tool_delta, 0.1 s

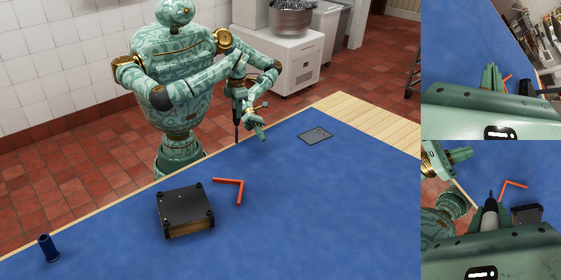R 68 707 1152, -1 100 -1, 29 0 -96, 30. L 185 893 1232, 34 37 -86, -64 -58 -50, 2. Base. Camera 1008, -3 59 81, 100 5 0

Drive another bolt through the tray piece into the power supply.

R516490498500501496470 L489519499496507523498
